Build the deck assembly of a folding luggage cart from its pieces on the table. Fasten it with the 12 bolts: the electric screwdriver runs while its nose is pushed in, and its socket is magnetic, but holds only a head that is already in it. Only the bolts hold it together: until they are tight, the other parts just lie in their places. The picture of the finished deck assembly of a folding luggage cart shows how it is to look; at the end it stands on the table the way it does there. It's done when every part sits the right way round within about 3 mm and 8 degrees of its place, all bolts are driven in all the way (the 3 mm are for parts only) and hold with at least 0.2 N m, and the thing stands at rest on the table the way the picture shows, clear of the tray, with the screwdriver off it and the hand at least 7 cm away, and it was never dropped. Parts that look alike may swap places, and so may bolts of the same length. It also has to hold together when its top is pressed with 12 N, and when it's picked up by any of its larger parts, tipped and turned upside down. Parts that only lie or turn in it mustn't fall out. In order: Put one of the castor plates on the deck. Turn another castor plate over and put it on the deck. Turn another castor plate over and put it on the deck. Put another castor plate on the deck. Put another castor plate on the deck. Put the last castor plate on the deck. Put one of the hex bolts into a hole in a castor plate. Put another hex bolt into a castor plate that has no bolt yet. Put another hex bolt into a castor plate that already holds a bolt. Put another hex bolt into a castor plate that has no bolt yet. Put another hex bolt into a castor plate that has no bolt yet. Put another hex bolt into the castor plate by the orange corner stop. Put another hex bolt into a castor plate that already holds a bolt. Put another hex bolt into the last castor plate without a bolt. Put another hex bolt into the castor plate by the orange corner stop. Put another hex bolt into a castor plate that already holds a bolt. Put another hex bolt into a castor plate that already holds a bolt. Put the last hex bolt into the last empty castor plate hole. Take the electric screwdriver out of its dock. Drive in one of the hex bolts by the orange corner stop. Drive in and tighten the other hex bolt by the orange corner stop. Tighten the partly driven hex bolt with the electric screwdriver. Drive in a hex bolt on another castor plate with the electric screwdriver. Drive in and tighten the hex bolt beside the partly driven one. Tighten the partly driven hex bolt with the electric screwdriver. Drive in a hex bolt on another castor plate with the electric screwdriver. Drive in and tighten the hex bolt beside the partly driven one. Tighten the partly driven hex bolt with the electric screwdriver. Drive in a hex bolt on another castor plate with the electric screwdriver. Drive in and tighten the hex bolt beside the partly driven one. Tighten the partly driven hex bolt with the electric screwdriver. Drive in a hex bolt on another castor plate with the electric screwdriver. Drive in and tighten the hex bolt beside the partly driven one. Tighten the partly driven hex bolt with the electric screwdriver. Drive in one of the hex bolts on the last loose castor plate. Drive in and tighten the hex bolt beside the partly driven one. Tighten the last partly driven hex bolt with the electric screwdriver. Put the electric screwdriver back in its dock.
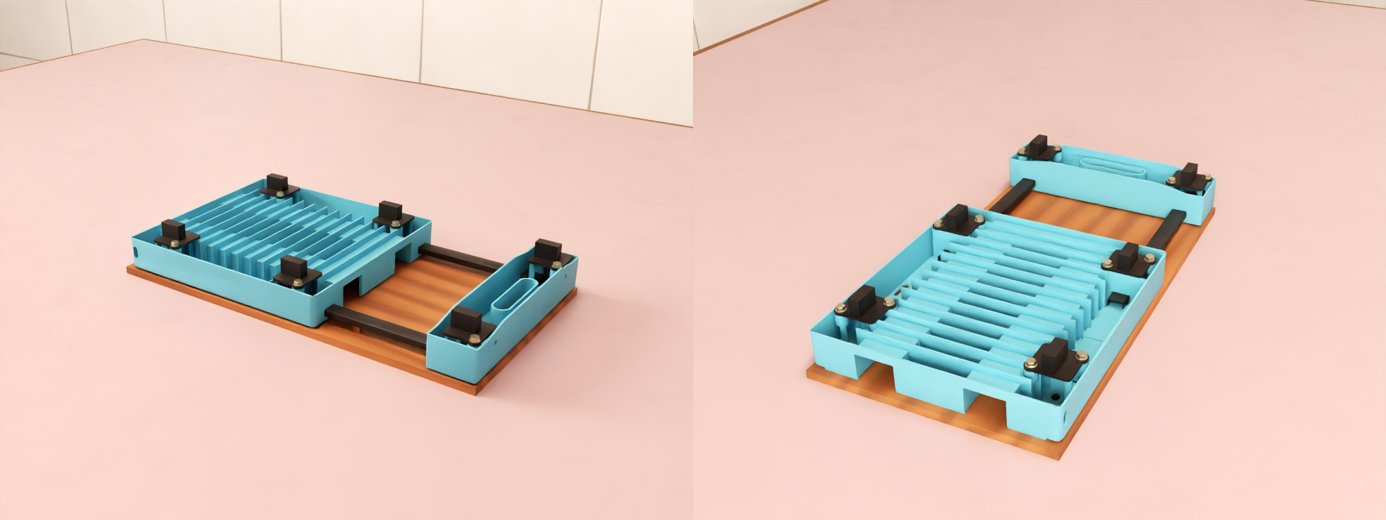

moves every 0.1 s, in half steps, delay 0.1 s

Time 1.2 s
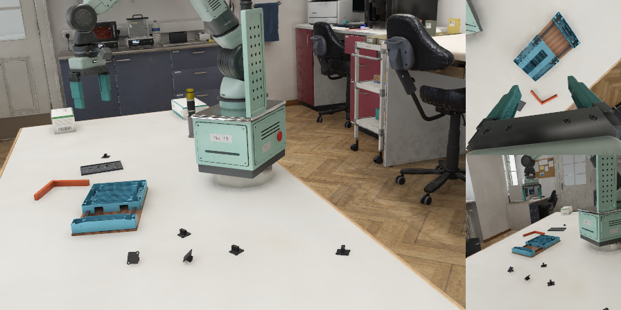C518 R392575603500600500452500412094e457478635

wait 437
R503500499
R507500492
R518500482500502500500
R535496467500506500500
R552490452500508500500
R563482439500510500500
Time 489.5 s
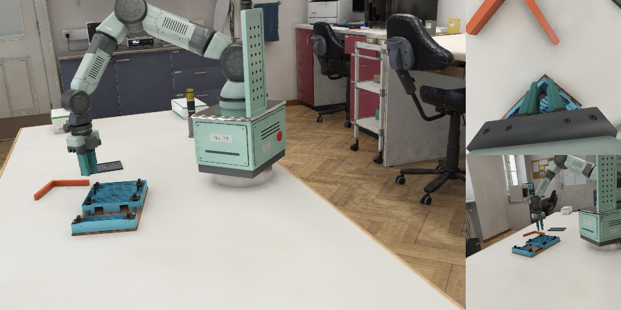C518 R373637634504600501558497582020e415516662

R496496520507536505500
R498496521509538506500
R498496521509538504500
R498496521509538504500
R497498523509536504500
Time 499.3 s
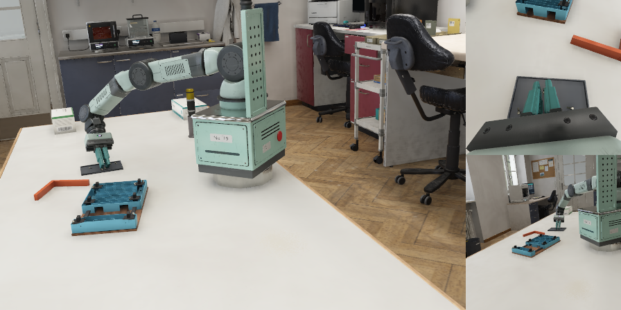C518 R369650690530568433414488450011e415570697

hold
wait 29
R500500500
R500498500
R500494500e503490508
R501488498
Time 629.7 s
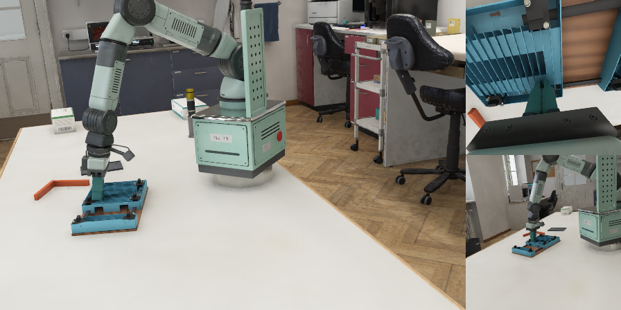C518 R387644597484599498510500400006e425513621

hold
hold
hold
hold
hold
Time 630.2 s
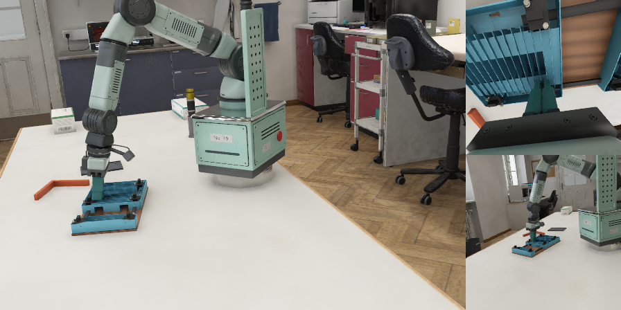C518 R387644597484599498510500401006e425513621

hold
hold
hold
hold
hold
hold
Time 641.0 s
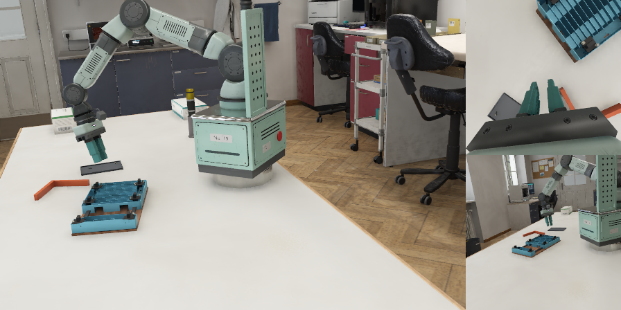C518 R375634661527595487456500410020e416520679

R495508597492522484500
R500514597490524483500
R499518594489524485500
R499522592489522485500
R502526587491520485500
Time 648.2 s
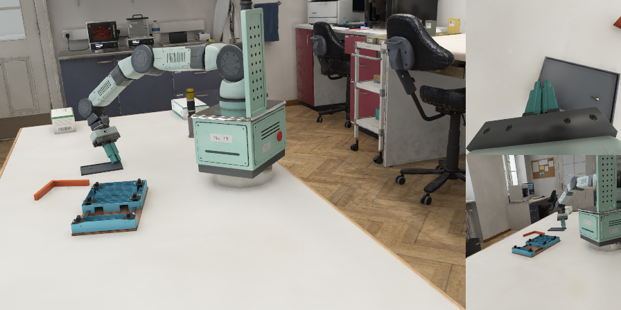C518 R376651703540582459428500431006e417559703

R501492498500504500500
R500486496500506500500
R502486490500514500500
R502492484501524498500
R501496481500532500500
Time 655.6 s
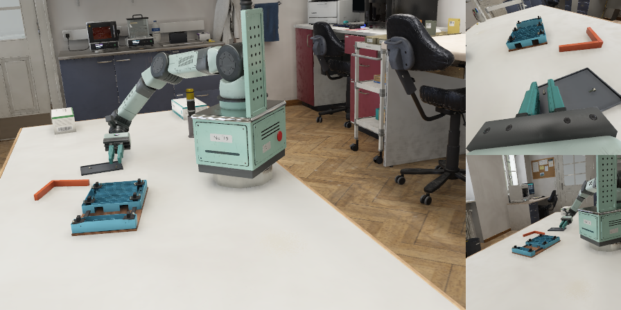C518 R378646693506542410400500493020e431569719

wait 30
R500500500500500500491
R501502498
R502504494
R505506493
R504506495
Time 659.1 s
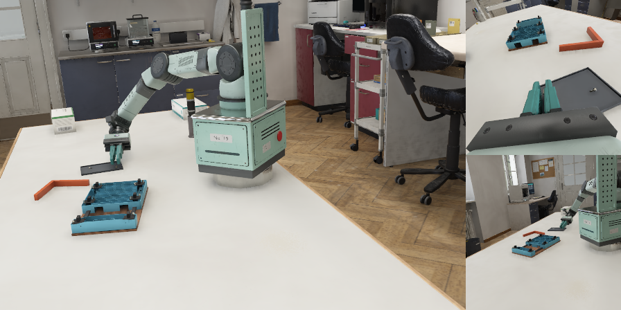C518 R378647692506542410400500493011e431569719

R501508498
R501510498
R500508500
R500506500
R500504500
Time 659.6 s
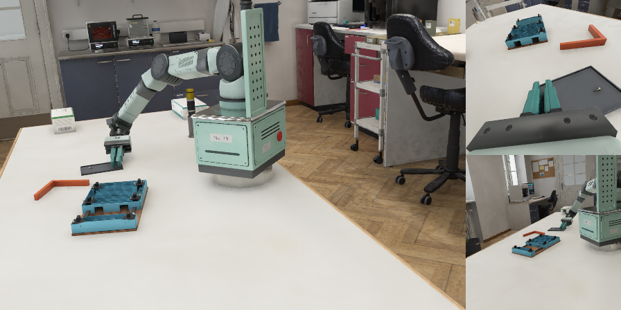C518 R378649691506542410400500493011e431570719

R500504500
R500504500
R500502500500500500489
hold
hold
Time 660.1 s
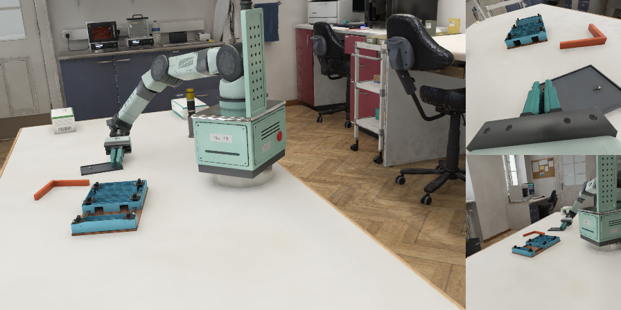C518 R378649692506542410400500493008e431571719

hold
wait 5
Re492498493
hold
hold
hold
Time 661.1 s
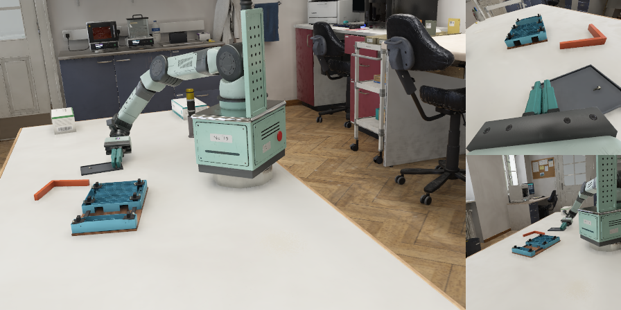C518 R378649692506542409400500493006e430571718

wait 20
R500500500
R500498500
R501490498
R500482496
R498474484504500500500
R496466468509502499500
R495456448514504502500
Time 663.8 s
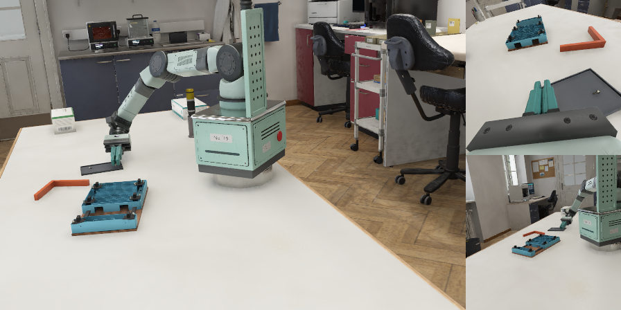C518 R378646690506543410400500493006e430566719

R494450429519504501500
R495452416523504501500
R497458410523506501500
R500466409523506501500
R504470405525506502500
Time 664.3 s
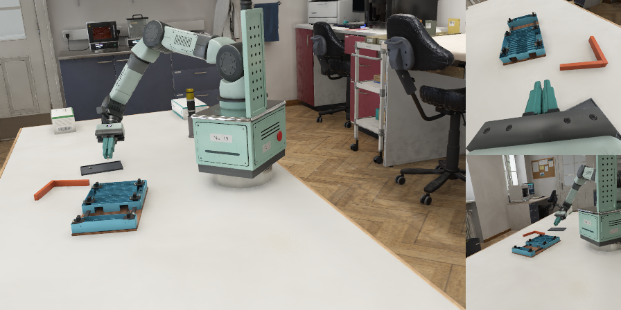C518 R377635671502558419400500498006e427538713

R509478404526506500500
R510484401526508500500
R512490401526508500500
R516492401526506500500
R518494402526506500500
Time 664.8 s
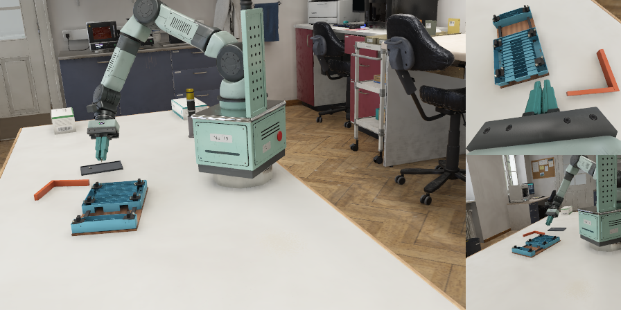C518 R379629645497576435400500504006e424517695

R518496402526506500500
R522498403525506497500
R525500407525506497500
R528500404527506498500
R532500405527506498500
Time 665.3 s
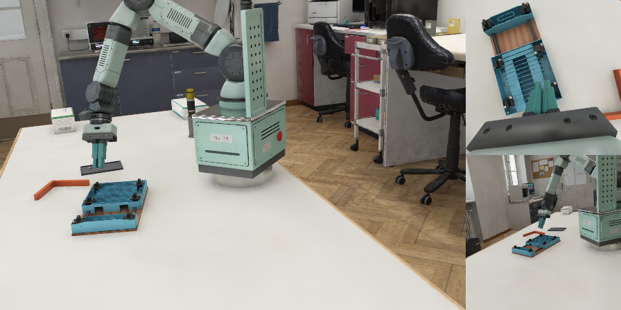C518 R384629619496589454400501510006e422506667

R536500407527508498500
R537500407525508497500
R540502406525506497500
R543506410525506497500
R548512407527506496500
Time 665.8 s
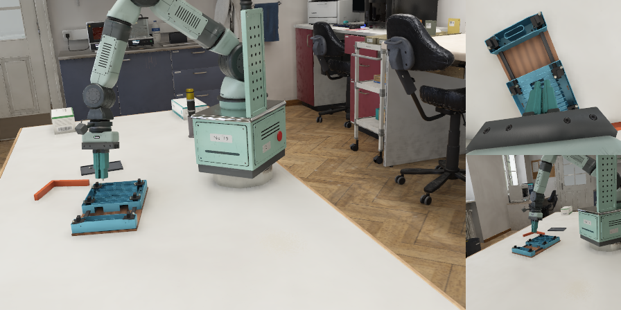C518 R393629595496597477401500516006e432501626

R551514411527506496500
R553514416526506495500
R557514417526506495500
R554514425524506495500
R549514433521504496500
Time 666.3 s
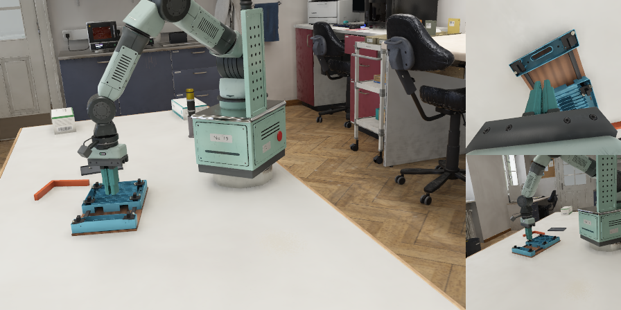C518 R406632572500600501402500522006e453510592

R534512453514504497500
R522508472509502499500
R510504487
hold
hold
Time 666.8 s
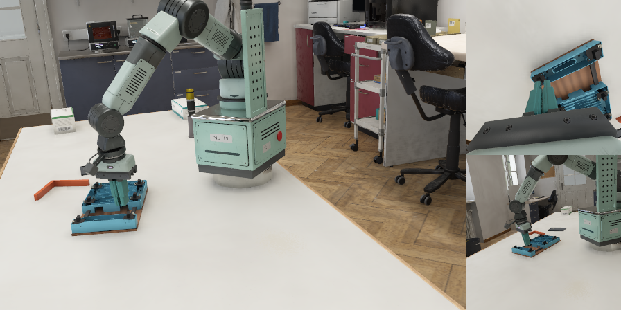C518 R414634561502599513403499525006e463518581

hold
hold
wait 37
R499504497
R499510491
R500520485
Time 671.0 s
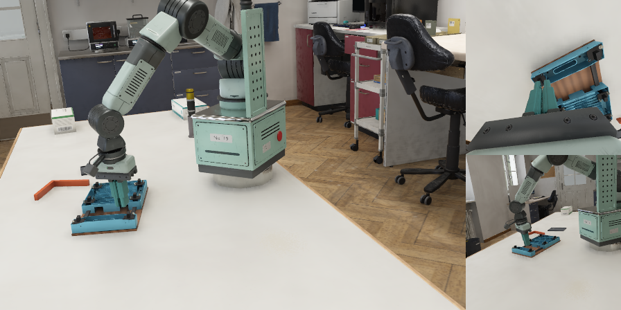C518 R414635560502599513403499525006e463518581

R499526482
R497528486
R499522493
R499516497
R501510498
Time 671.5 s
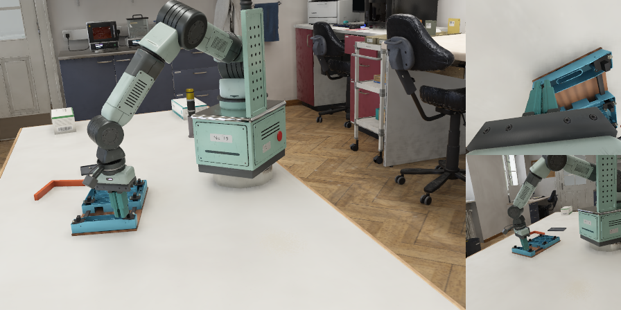C518 R414641557502599513403499524006e461524579

hold
hold
hold
R500500500501500498500
hold
hold
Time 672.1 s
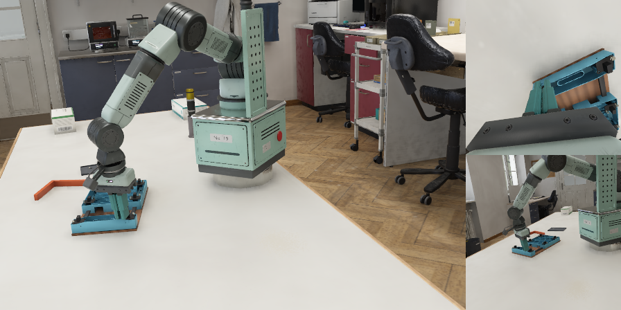C518 R414642557503599513403500525006e461525578

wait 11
R500502500
hold
R500504500
hold
R500502500
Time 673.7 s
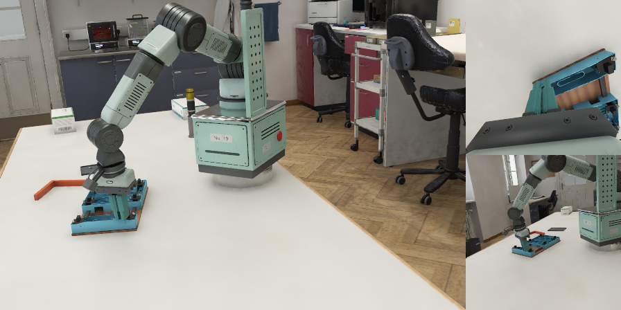C518 R414643557503599513403500525006e461526578

R498502499
R498504499
hold
R500502500
R497502501
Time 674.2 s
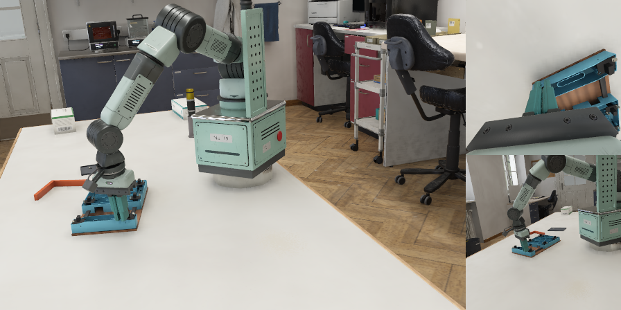C518 R414643557503599513403500525006e460526578

hold
R497504501
hold
R500502500
hold
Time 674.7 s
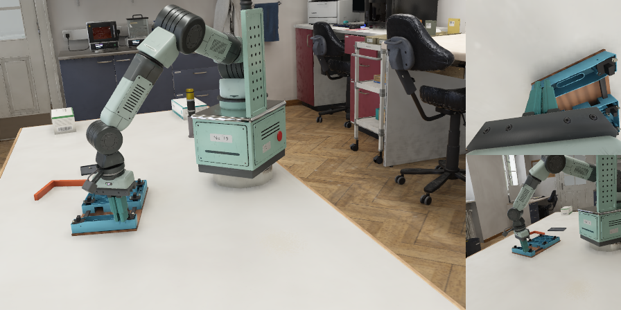C518 R413644557503599513403500525006e460527578

hold
hold
hold
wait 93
R500500500500500500514
R500500500500500500503
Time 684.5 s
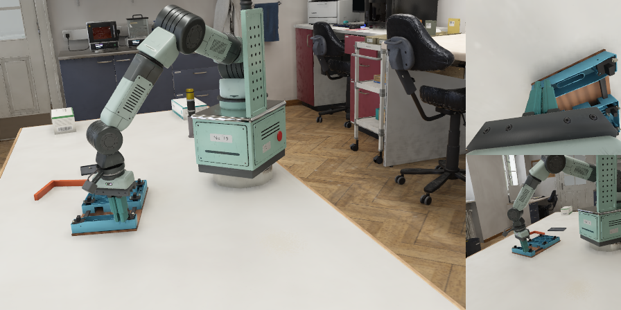C518 R413644557503599513403500525006e460527578

hold
R501498498
R498494499
R498488499
R494482504500498500500
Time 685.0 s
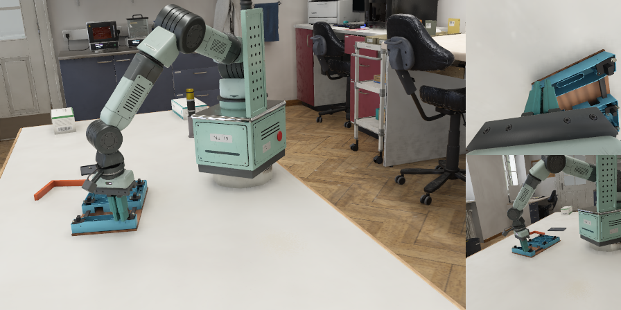C518 R413643557503599513403500524008e460526578

R486476514497492501500
R471472529496484500512
R457470547496474500500
R446470558493468501500
R438472568491464501500
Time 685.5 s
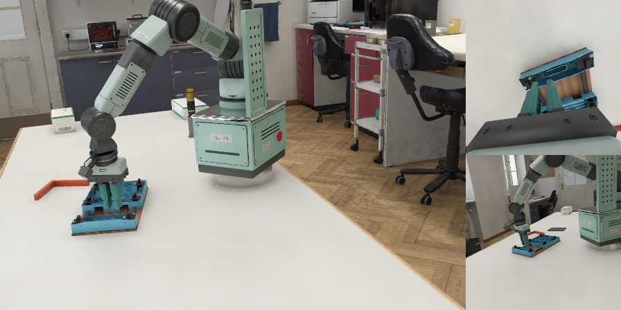C518 R406636564501599510401500510020e457520583

R438474572492462499500
R440480575492462499500
R443484572492464499500
R443486578492462499500
R446486580491462496500
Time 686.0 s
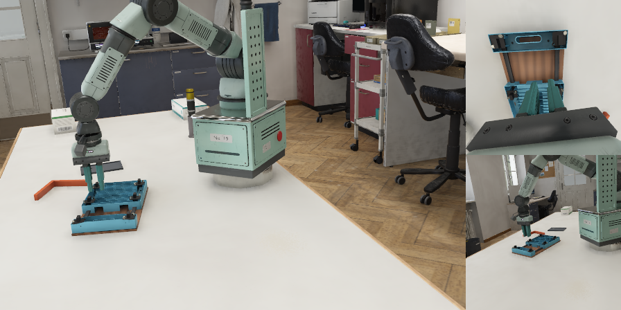C518 R390631583499600502403500476020e442511600

R448490580491462496500
R447494582491462496500
R452496582493462495500
R455498585493462495500
R457500586493462495500
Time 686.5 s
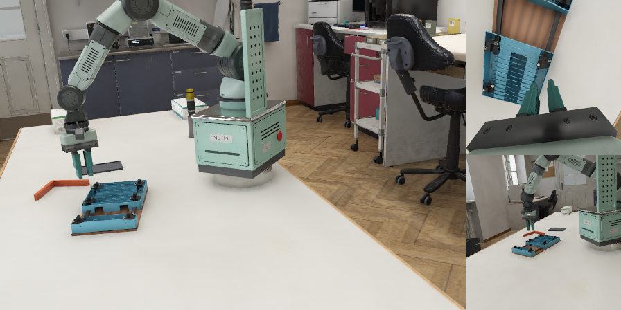C518 R377629605504600495417500444020e428508621

R455500590493462495500
R459498585494464493500
R461500592494464493500
R464504593495462491500
R466506594495462491500
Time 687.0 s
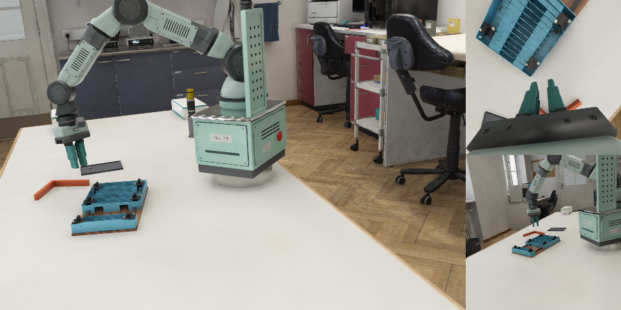C518 R366628629512599491441500420020e418513642

R469506598497462492500
R473508595497462492500
R473510599497462492500
R477514594497464492500
R479518595499464493500
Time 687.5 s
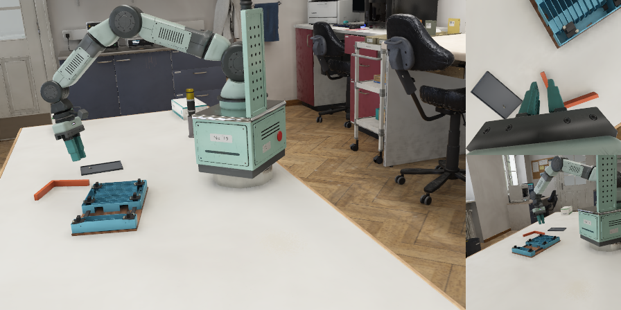C518 R359631655522597493472500404020e412523659

R483524596499462491500
R486530600501462492500
R486536598501464492500
R490540595501464492500
R494542584501468492500
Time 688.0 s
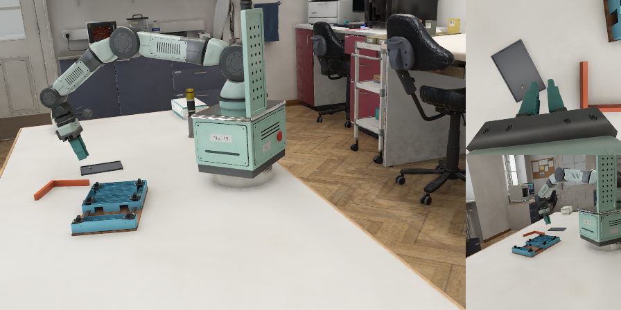C518 R355638681531595502506500400020e408540670

R495540565502476494500
R496536542501484496500
R497528523
R499520508
R497510501
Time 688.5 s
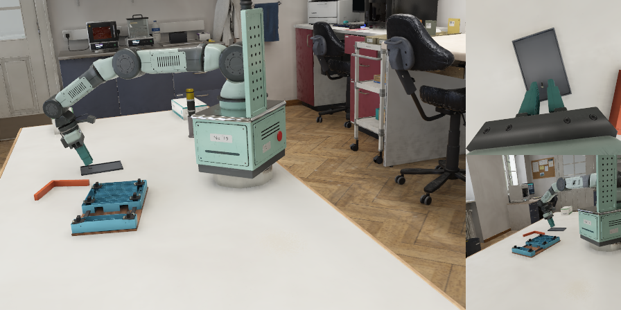C518 R354647693534594507522499402020e407557676

hold
hold
R500500500
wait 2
R500500500500498500500
hold
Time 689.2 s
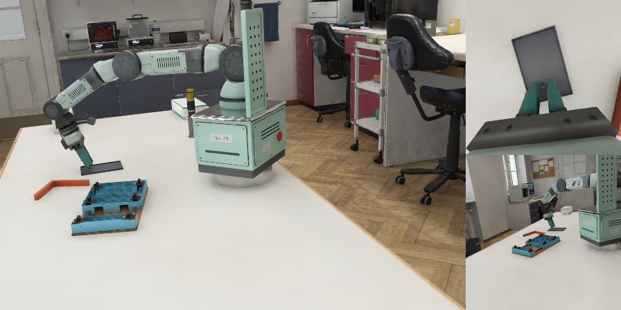C518 R354648693534594507522500402020e407558676

hold
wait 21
R500500500500500500490
R504502501
R505506504
R504508506501500503500
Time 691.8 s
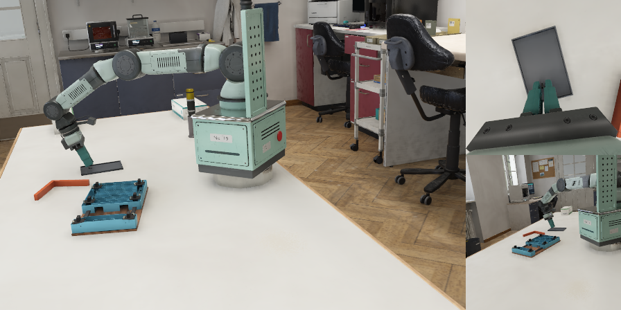C518 R355648694534594508523500403010e407558676

R503508503
R502508501
R500508500
R500508500
R500506500
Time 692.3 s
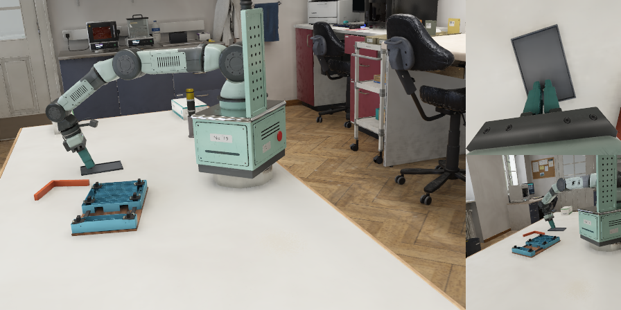C518 R355651694533594508523500403010e407557676

R500504500
R500502500
R500502500
R500502500500500500490
hold
hold
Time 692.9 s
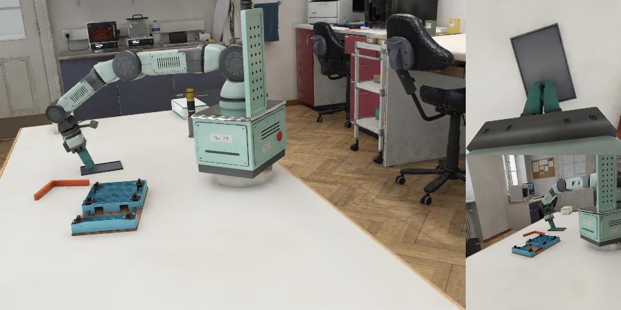C518 R355651694533594508523500403009e407558676

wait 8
R500500500
R500498500
R502494501
R502488501500498500500
R507486503500492500500
R517490507500484500500
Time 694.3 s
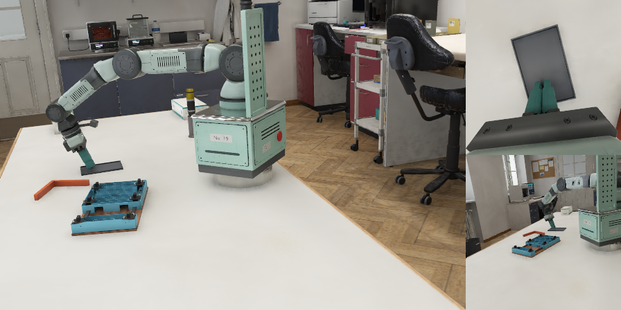C518 R355650694533594508523500403006e407557676

R525494512500476500500
R533496515500468500500
R537498515500464500500
R537500515500464500500
R539500516501464498500
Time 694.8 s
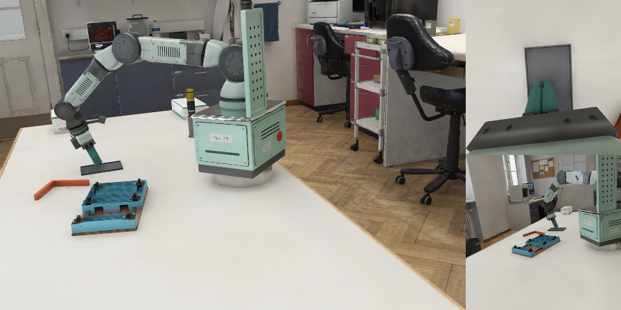C518 R362649697530594516545500411006e408543676

R538498518501466498500
R536498517500466500500
R537500515500466500500
R535502514500468500500
R526506510500476500500
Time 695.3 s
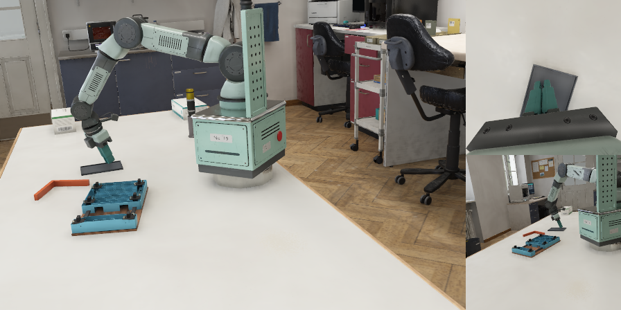C518 R372649701523594525572500430006e411532677

R516510509500484500500
R507512503
R502510501
hold
R500502500
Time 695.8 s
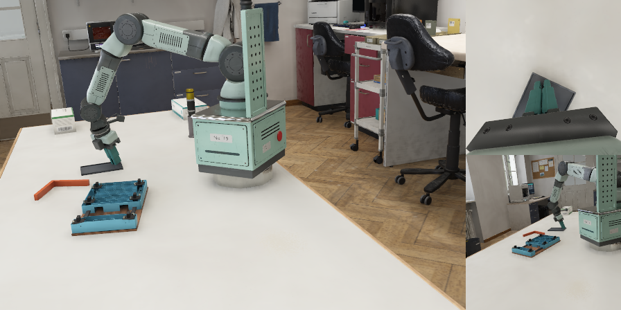C518 R376651703520594527580500440006e412530677

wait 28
R500500500500500500514
R500500500500500500505
hold
hold
hold
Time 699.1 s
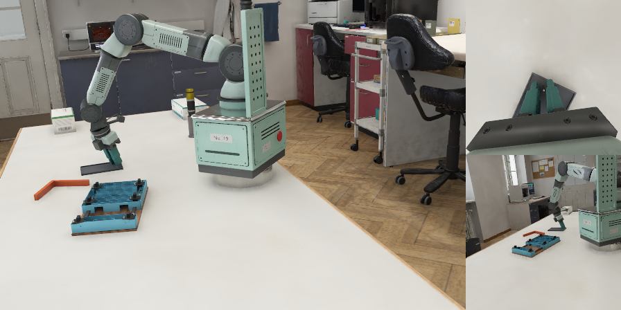C518 R376651703520594527580500440013e412530677

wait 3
R500498500
R500492500
R500486500501500498500
R500480500506500496500
R501474498512500492509
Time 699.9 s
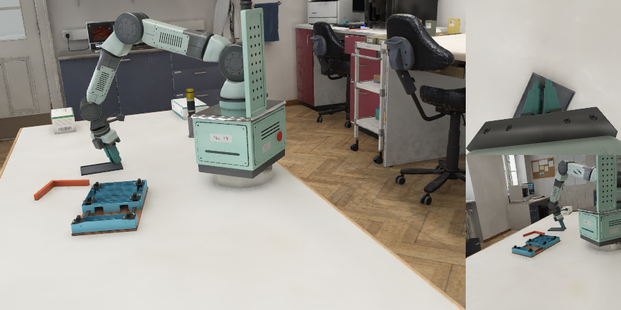C518 R376650703521594528580500440011e412529677

R499472497519500486500
R499474497525500482500
R501482498528500479500
R501490496529500477500
R499496497528500479500
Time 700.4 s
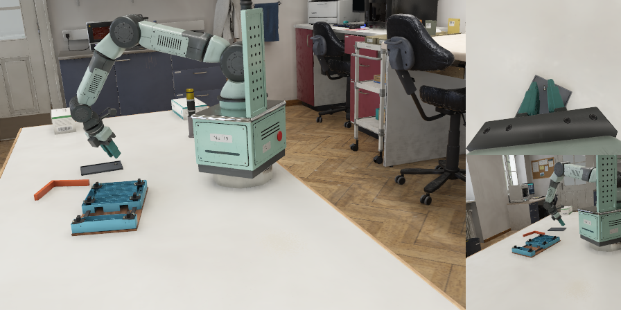C518 R376643703532584543580500440020e409532667

R499498497531500478500
R499498497531500478500
R499502497531500478500
R500502500530500480500
R501502498527498481500
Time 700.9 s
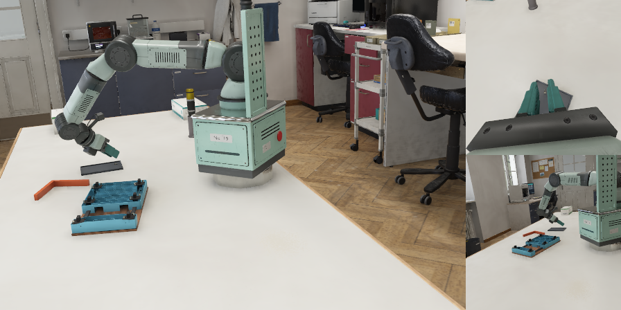C518 R376642702547562563580500440020e405549656

R501504498524498484500
R501510498518500488500
R501512498509500493500
R501514498
R498512499
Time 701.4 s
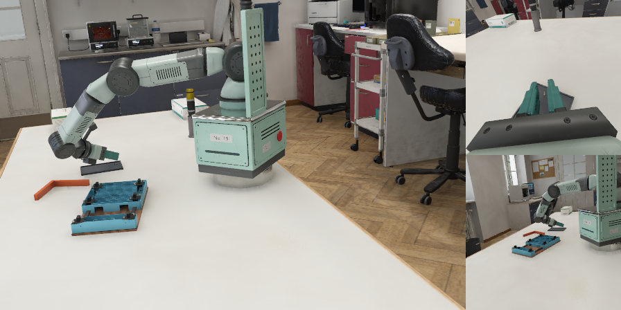C518 R376644701554543573580500440020e405565651

R500510500
hold
hold
hold
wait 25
R499500502500500500491
